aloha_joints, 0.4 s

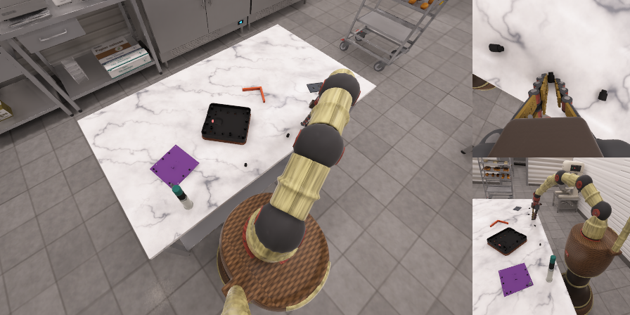R joints 67 57 26 50 13 50 -109, 368 -661 23, 14 10 -99, 56 -83 -1, 16. Torso joints 269. Base. Camera 26 142 983, 38 -30 -88, -62 -78 0
[1.161, 0.990, 0.456, 0.868, 0.222, 0.873, -1.899, 0.12, 0.269, 0.000, 0.000, 0.000]

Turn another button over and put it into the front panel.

[1.152, 0.962, 0.465, 0.889, 0.194, 0.855, -1.878, 0.07, 0.269, 0.000, 0.000, 0.000]
